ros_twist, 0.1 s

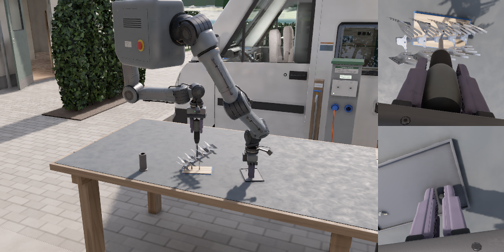R 384 -283 24, 0 -1 -100, -73 -69 0, 11. L 253 -21 230, 0 0 -100, -63 78 0, 37. Base. Camera -932 -1284 820, 63 71 -31, 74 -67 -1

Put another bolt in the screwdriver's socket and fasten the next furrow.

right_twist: {linear: {x: 0.004, y: -0.009, z: 0.000}, angular: {x: 0.00, y: 0.00, z: -0.09}}
right_gripper: {position: 0.011}
left_twist: {linear: {x: 0.000, y: 0.000, z: -0.010}, angular: {x: 0.00, y: 0.00, z: 0.00}}
left_gripper: {position: 0.000}
cmd_vel: {linear: {x: 0.000, y: 0.000}, angular: {z: 0.00}}
